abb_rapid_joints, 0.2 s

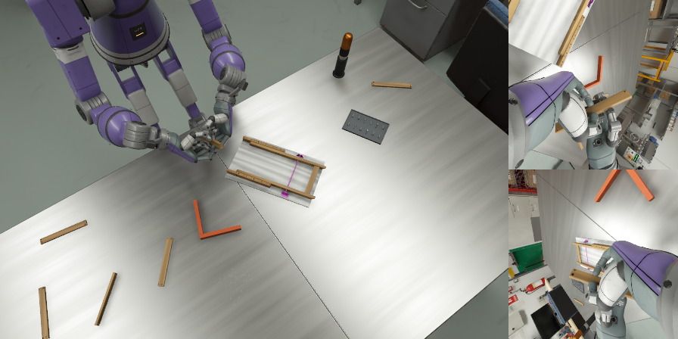R joints 33 11 -12 110 56 -66 106, 504 9 202, 21 97 11, 50 -1 -87, 5, tips 19 33 106, 18 62 108, 6 45 63, -10 43 56. L joints 24 13 -15 115 52 -54 110, 481 -9 187, 31 -93 19, -52 0 85, 6, tips 17 -32 106, 18 -61 107, 6 -45 64, -10 -43 57. Torso joints 454. Base. Camera 1043 -176 1100, -39 23 -89, 55 83 -3
T_ROB_R: MoveAbsJ [33.1,11.4,-12.0,109.8,56.4,-65.7,106.3], vmax, fine, tool0;
T_ROB_R: g_MoveTo 5.5;
T_ROB_R: Set_thumb [18.6,33.2,106.3];
T_ROB_R: Set_index [18.4,62.1,107.9];
T_ROB_R: Set_middle [6.2,45.2,63.2];
T_ROB_R: Set_ring [-10.3,43.2,56.1];
T_ROB_L: MoveAbsJ [24.1,12.8,-14.7,114.6,52.2,-53.5,109.8], vmax, fine, tool0;
T_ROB_L: g_MoveTo 6.0;
T_ROB_L: Set_thumb [17.3,-32.1,106.3];
T_ROB_L: Set_index [18.0,-61.3,107.0];
T_ROB_L: Set_middle [6.4,-45.0,64.0];
T_ROB_L: Set_ring [-9.8,-42.8,57.0];
Set_torso [453.7];
Set_base [0.0,0.0,0.0];

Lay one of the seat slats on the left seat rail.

T_ROB_R: MoveAbsJ [32.7,12.0,-11.5,110.2,57.0,-66.0,106.2], vmax, fine, tool0;
T_ROB_R: g_MoveTo 6.2;
T_ROB_R: Set_thumb [18.7,32.3,106.3];
T_ROB_R: Set_index [18.6,63.0,107.7];
T_ROB_R: Set_middle [6.2,45.2,63.1];
T_ROB_L: g_MoveTo 0.0;
T_ROB_L: Set_thumb [18.3,-41.1,102.2];
T_ROB_L: Set_index [19.0,-53.6,103.2];
T_ROB_L: Set_middle [6.4,-45.2,63.0];
T_ROB_L: Set_ring [-9.8,-43.0,55.9];
